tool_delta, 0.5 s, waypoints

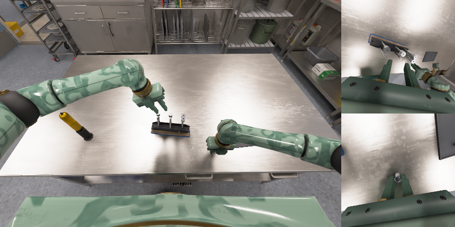R 215 648 228, 0 100 0, 100 0 0, 18. L -42 458 343, 41 91 0, 91 -41 4, 32. Base. Head 0 55. Camera 1431, 0 82 57, 100 0 0

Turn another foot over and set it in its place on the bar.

R500500500500500500482 L467519501456498501500 B500500500
